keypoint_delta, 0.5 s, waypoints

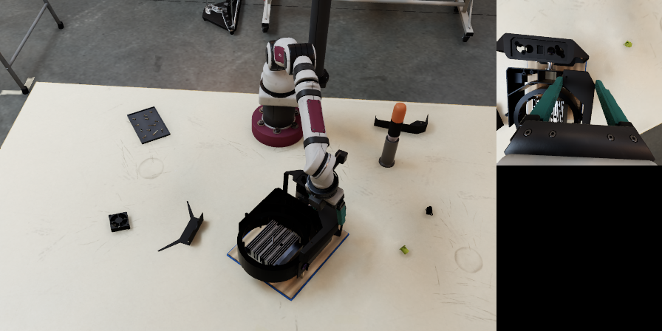R 192 1108 869, 19 96 22, 76 0 -64, 64. Camera 1267, 0 73 68, 100 0 0

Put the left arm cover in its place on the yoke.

R500505500507500495491500506
